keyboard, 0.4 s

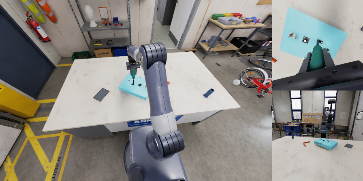R -24 580 609, 0 100 -2, -97 0 -24, 31. Base. Head -6 54. Camera 801, 0 81 59, 100 0 0

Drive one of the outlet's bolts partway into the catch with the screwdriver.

> d23 r33 w26 e2 x30
